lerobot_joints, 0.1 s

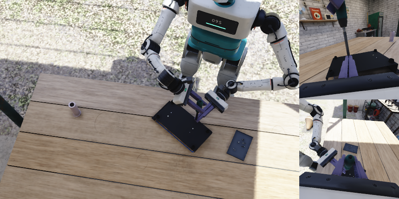R joints 65 8 -41 75 82 -89 -43, 524 81 273, -6 71 -70, 100 8 0, 31. L joints 34 44 -84 111 -52 -46 -77, 516 69 103, 90 -41 -16, -42 -91 0, 2. Torso joints 367. Base. Camera 1207 166 1661, -40 -22 -89, -41 91 -4
{"right_j1.pos": 64.5, "right_j2.pos": 8.2, "right_j3.pos": -41.1, "right_j4.pos": 75.0, "right_j5.pos": 81.9, "right_j6.pos": -88.5, "right_j7.pos": -42.5, "right_grip.pos": 24, "left_j1.pos": 34.0, "left_j2.pos": 44.3, "left_j3.pos": -83.8, "left_j4.pos": 111.4, "left_j5.pos": -52.1, "left_j6.pos": -46.3, "left_j7.pos": -77.4, "left_grip.pos": 1, "t1.pos": 367.2, "forward.pos": 0.0, "left.pos": 0.0, "turn_left.pos": 0.0}

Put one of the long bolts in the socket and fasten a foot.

{"right_j1.pos": 64.5, "right_j2.pos": 8.2, "right_j3.pos": -41.1, "right_j4.pos": 74.9, "right_j5.pos": 82.0, "right_j6.pos": -88.5, "right_j7.pos": -42.5, "right_grip.pos": 16, "left_j1.pos": 34.0, "left_j2.pos": 44.3, "left_j3.pos": -83.8, "left_j4.pos": 111.4, "left_j5.pos": -52.2, "left_j6.pos": -46.3, "left_j7.pos": -77.4, "left_grip.pos": 9, "t1.pos": 367.3, "forward.pos": 0.0, "left.pos": 0.0, "turn_left.pos": 0.0}
